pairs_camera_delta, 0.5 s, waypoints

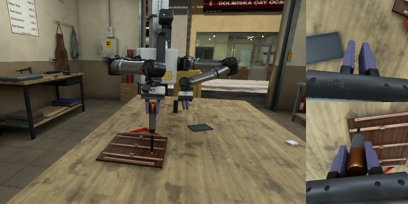R -1 37 734, -4 99 10, -99 -5 10, 30. L 217 33 1162, -2 93 -36, -100 -2 -1, 12. Base. Camera 1235, 2 -97 -25

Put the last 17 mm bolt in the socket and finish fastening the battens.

R: position x=-5 y=+8 z=-10 rotation rx=-0.3 ry=-4.9 rz=-1.3 grip=-30 | L: position x=+0 y=+0 z=+0 | base forward=+0 left=+0 turn_left=+0.0
